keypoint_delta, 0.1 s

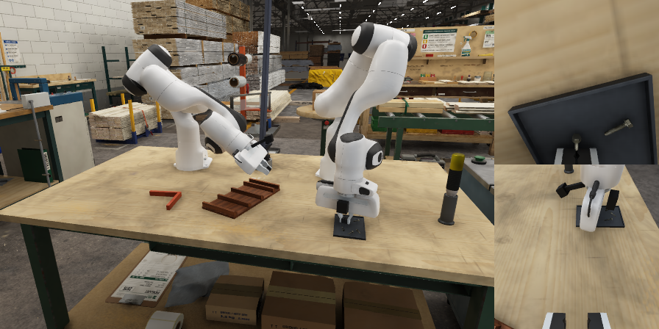R 63 386 1113, 75 63 -20, -26 0 -97, 18. L 315 523 991, 0 100 0, 85 0 -52, 2. Camera 538, -1 31 95, 100 2 0

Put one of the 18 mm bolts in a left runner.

R500500500500500500500500500 L500497500496499501504499497
